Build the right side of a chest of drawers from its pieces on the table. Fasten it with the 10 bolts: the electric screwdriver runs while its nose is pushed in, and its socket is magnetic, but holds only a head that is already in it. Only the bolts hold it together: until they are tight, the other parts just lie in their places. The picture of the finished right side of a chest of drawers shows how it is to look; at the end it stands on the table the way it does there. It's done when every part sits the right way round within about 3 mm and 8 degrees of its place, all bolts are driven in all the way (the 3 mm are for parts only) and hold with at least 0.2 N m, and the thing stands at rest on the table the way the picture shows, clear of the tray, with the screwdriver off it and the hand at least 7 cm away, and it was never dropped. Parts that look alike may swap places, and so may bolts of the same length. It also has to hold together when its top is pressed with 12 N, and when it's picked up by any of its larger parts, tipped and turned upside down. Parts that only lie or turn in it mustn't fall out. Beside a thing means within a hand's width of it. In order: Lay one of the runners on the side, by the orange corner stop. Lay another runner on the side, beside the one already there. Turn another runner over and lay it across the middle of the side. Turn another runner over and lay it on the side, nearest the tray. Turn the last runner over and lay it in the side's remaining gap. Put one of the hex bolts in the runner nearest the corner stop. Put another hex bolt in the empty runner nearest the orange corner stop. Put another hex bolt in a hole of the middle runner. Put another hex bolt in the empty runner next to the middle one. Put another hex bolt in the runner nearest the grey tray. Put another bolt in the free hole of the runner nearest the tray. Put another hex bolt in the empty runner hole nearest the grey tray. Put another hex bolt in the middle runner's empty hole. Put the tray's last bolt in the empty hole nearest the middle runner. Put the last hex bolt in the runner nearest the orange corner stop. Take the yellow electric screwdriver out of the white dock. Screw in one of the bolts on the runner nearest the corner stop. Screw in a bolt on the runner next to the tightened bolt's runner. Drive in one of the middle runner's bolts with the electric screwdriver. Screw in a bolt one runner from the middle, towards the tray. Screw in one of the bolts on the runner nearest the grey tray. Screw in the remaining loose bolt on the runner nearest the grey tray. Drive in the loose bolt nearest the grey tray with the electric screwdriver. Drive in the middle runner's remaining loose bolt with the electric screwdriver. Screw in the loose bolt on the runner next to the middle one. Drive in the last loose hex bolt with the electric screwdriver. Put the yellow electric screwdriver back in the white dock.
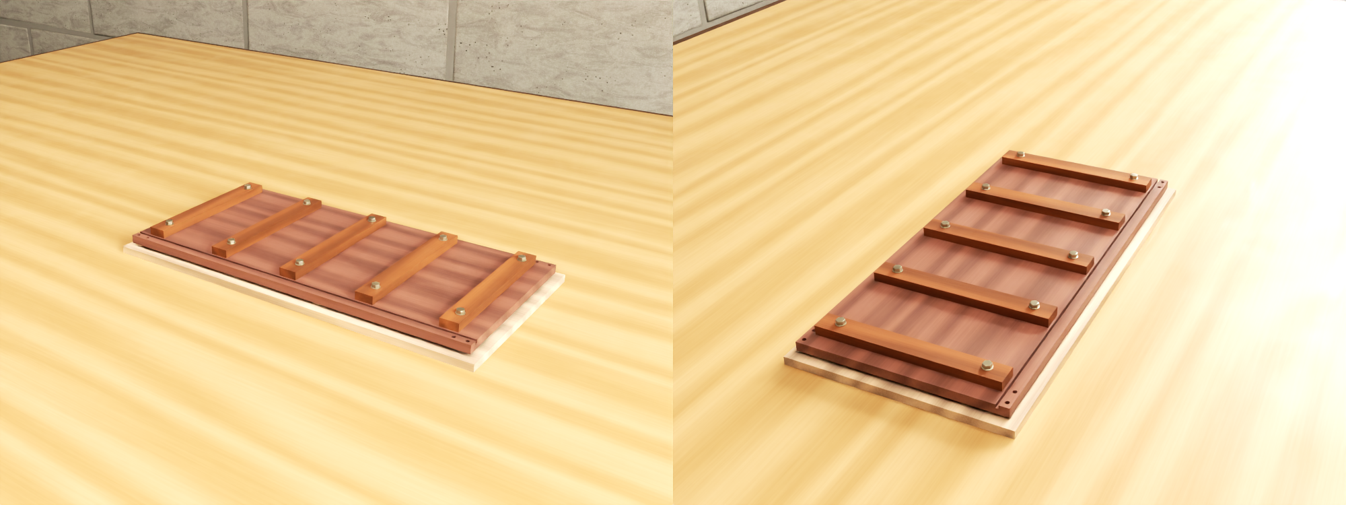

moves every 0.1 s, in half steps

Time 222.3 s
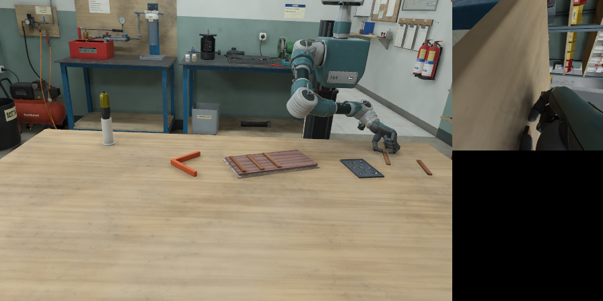C522 R669629575481567428597499474009t517530605i518565606m506544572r490540564l479539558e578582586

Rt501503500m500500497r500500497l501500497
Rt501501500i500498500m500500497
Rt501499501i500500501m500500497r500500497l500500498
Rt501498501i500501501m500500497
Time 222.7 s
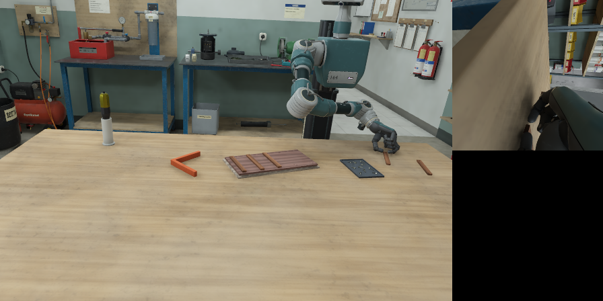C522 R669629575481567428596499474007t517532605i518563606m506544568r491540561l479539555e578582586

Rt501497501r499501498
Rt500497501m500500501r499501500l500501500
Ri499502501r500501502l500501501
Rm500500503r500500502l500500502
R498504500t501498501m500500503r500500502
R498490498504498500500r500499502l500500502
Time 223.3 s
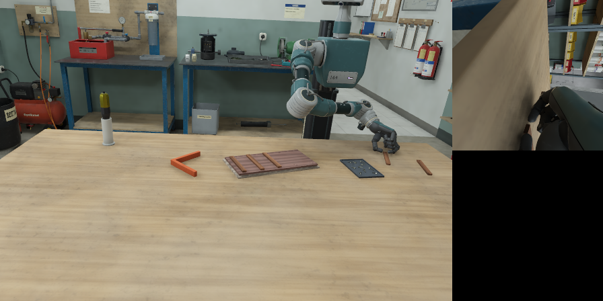C522 R669629575481567428597499474009t517530605i518564606m506544570r490541562l479540556e578582586

R496470494512498499500m500500502
R495454486524500494500t500498501i500502501m500500504r500500502l500500502
R497450480537500489500t500498501r500500502
R494458474547500487500r500500502l500500502
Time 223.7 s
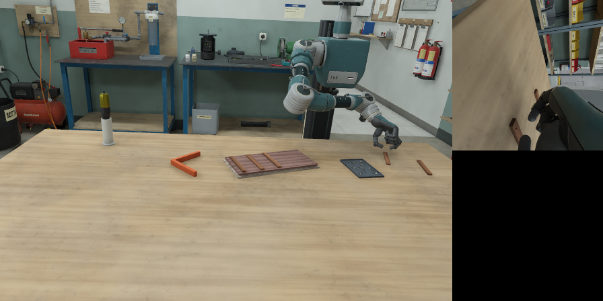C522 R668623573484578440597500474012t518528606i518567608m506544574r490541564l479540558e573576584

R494466470553500484500r500500502l500500501e447450494
R492480470553500484500t500499500
R492490470553500484500r500500501
R492506470551500485500
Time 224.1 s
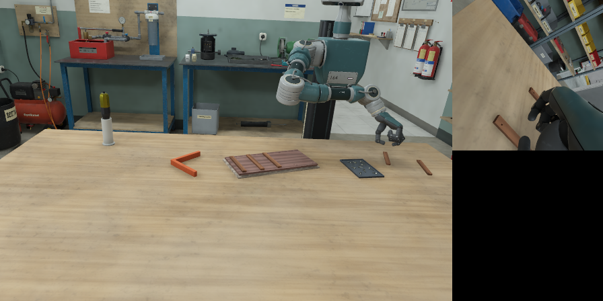C522 R666619568493596472597500474014t518527606i518567608m506544574r490540566l478540559e564568583

R494520470549500485500
R497532478537500487500
R499536488524500492500
R500526498512500495500
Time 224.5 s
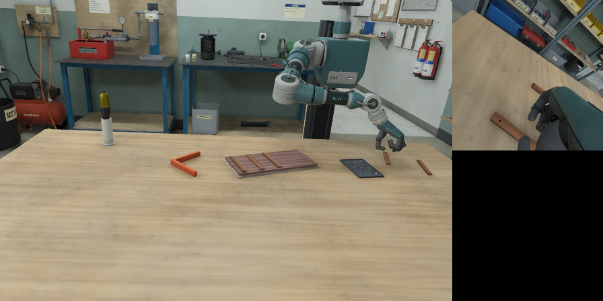C522 R666624564501600498597498474014t518526606i518567608m506544574r490540566l478540559e561568584

hold
hold
R502500502
hold
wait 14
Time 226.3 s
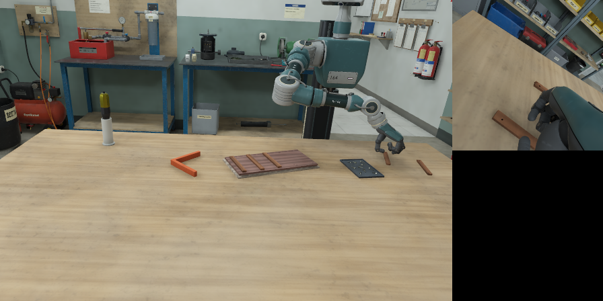C522 R666626564502600500597498474014t518526606i518567608m506544574r490540566l478540559e561569585

R498502494500506502500
R491504487498510502500
R491508487498510502500
R495514492
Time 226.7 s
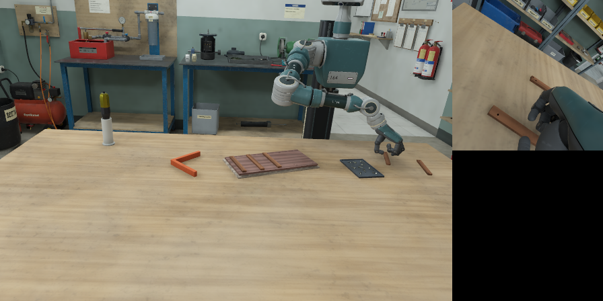C522 R664626562501600499595498469014t518526606i518567608m506544574r490540566l478540559e560570585

R500516498500502500500
R500516500
Re500498500
R502504502
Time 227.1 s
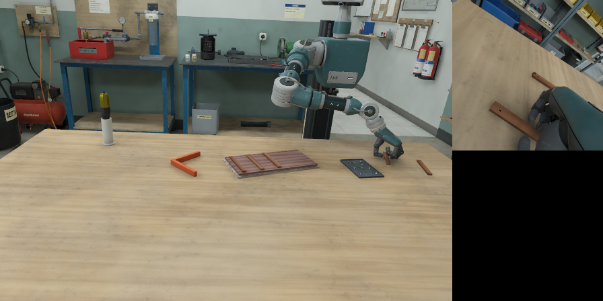C522 R664629561501600499595498469014t518526606i518567608m506544574r490540566l478540559e560571586

hold
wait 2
R500500502
R500502502
R502504502
